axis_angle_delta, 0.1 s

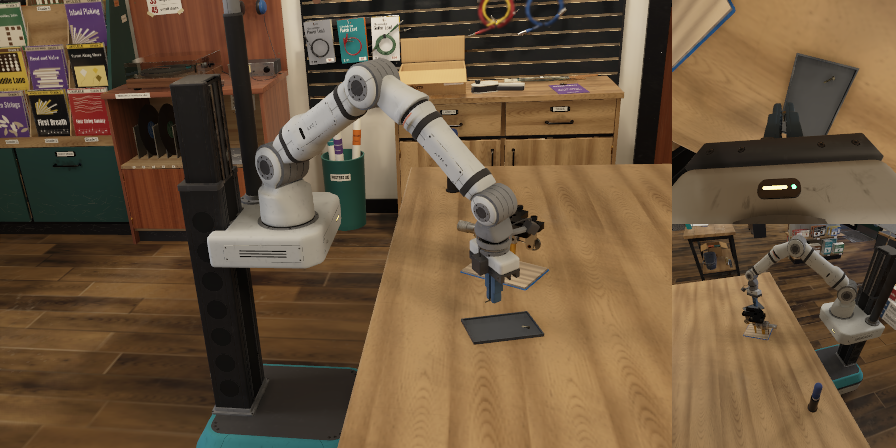R 589 -323 59, 2 17 -99, 56 -82 -13, 6. Base. Camera 529 -1617 758, -19 91 -38, 98 18 -7

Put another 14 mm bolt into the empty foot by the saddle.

position: 0.1 1.5 2.9; rotation: 0.01 -0.06 1.00 18.5; gripper: 0.0
base: 0.0 0.0 0.0
